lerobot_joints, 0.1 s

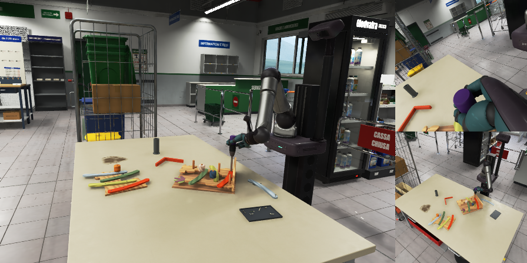R joints -25 44 15 98 122 -97 44, 485 56 194, 61 -63 -48, -72 -69 -1, 0, tips 16 43 122, 23 57 124, 6 57 124, -10 44 56, -22 42 51. Torso joints 643. Base. Camera 1220 1292 573, -40 -89 -22, -92 40 3
{"j1.pos": -24.6, "j2.pos": 43.9, "j3.pos": 14.7, "j4.pos": 97.6, "j5.pos": 122.4, "j6.pos": -96.6, "j7.pos": 44.1, "grip.pos": 0, "thumb_x.pos": 16.5, "thumb_y.pos": 42.5, "thumb_z.pos": 121.6, "index_x.pos": 23.0, "index_y.pos": 57.2, "index_z.pos": 123.9, "middle_x.pos": 6.4, "middle_y.pos": 57.0, "middle_z.pos": 123.9, "ring_x.pos": -10.4, "ring_y.pos": 43.9, "ring_z.pos": 55.5, "little_x.pos": -22.0, "little_y.pos": 41.8, "little_z.pos": 50.7, "t1.pos": 642.5, "forward.pos": 0.0, "left.pos": 0.0, "turn_left.pos": 0.0}

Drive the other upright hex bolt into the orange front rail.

{"j1.pos": -24.7, "j2.pos": 43.8, "j3.pos": 14.6, "j4.pos": 97.6, "j5.pos": 122.4, "j6.pos": -96.7, "j7.pos": 44.4, "grip.pos": 0, "thumb_x.pos": 15.4, "thumb_y.pos": 52.0, "thumb_z.pos": 118.1, "index_x.pos": 22.0, "index_y.pos": 53.8, "index_z.pos": 123.0, "middle_x.pos": 6.1, "middle_y.pos": 51.5, "middle_z.pos": 120.9, "ring_x.pos": -10.5, "ring_y.pos": 43.5, "ring_z.pos": 55.0, "little_x.pos": -21.4, "little_y.pos": 41.5, "little_z.pos": 51.0, "t1.pos": 642.3, "forward.pos": 0.0, "left.pos": 0.0, "turn_left.pos": 0.0}
